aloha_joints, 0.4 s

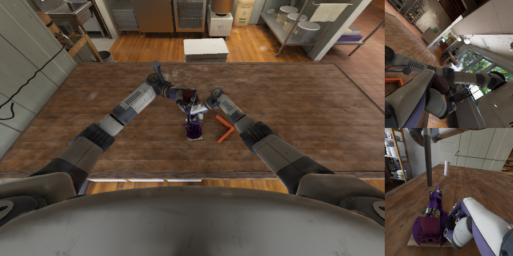R joints 48 4 -39 36 85 -86 -61, 533 0 19, -51 20 -84, 15 98 14, 0, tips 18 40 106, 20 50 107, 7 45 62, -10 43 56, -22 42 51. L joints 48 23 -51 78 137 -87 7, 420 -3 298, -95 -30 -1, -30 95 -1, 0, tips 16 -23 124, 20 -31 117, 6 -42 77, -10 -39 76, -22 -36 73. Torso joints 719. Base. Head 0 58. Camera 119 0 656, 53 0 -85, 0 -100 0
[0.835, 0.398, -0.883, 1.366, 2.400, -1.515, 0.126, 0.00, 0.016, -0.023, 0.124, 0.020, -0.031, 0.117, 0.006, -0.042, 0.077, -0.010, -0.039, 0.076, -0.022, -0.036, 0.073, 0.839, 0.064, -0.682, 0.636, 1.488, -1.496, -1.071, 0.00, 0.018, 0.040, 0.106, 0.020, 0.050, 0.107, 0.007, 0.045, 0.062, -0.010, 0.043, 0.056, -0.022, 0.042, 0.051, 0.719, 0.000, 0.000, 0.000, 0.002, 1.013]

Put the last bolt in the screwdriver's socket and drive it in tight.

[0.834, 0.397, -0.883, 1.361, 2.393, -1.518, 0.115, 0.00, 0.019, -0.033, 0.121, 0.023, -0.022, 0.110, 0.007, -0.042, 0.073, -0.010, -0.041, 0.066, -0.021, -0.039, 0.059, 0.838, 0.065, -0.682, 0.639, 1.488, -1.496, -1.069, 0.00, 0.020, 0.051, 0.099, 0.022, 0.040, 0.101, 0.007, 0.044, 0.063, -0.010, 0.043, 0.056, -0.021, 0.041, 0.051, 0.719, 0.000, 0.000, 0.000, 0.004, 1.013]
